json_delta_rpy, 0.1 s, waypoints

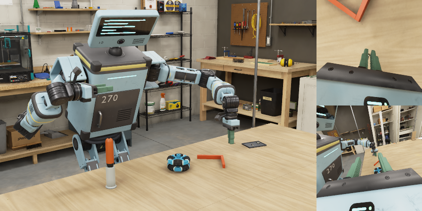R 459 -262 435, 0 100 0, 100 0 0, 50. L 493 448 70, 9 -4 -99, -92 38 -10, 8. Base. Camera 1825 -1014 707, -78 58 -22, 60 80 -1

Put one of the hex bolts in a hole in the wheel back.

{"right": {"position": {"x": 0.7, "y": 0.8, "z": 0.2}, "rotation": {"roll": -0.1, "pitch": 0.2, "yaw": -0.1}}, "left": {"position": {"x": 0.4, "y": 0.2, "z": -0.3}, "grip": 0.00}, "base": {"forward": -0.1, "left": -48.1, "turn_left": 0.0}}
